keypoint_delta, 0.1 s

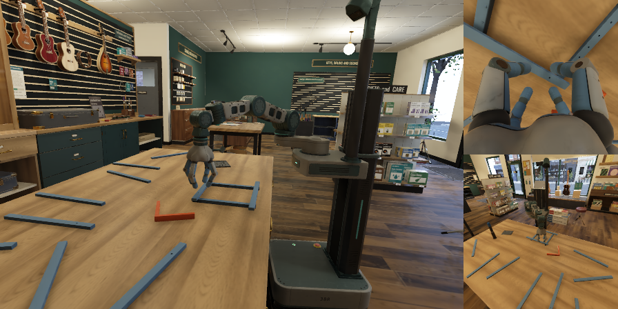R -121 333 976, 0 100 0, -38 0 -92, 56, tips 0 -37 157, 37 0 157, 0 38 157, -38 0 157. Base. Camera 398, 1 21 98, 100 -4 0

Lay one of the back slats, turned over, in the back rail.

R500499496479500509519500490t500500500i500500500m500500500r500500500
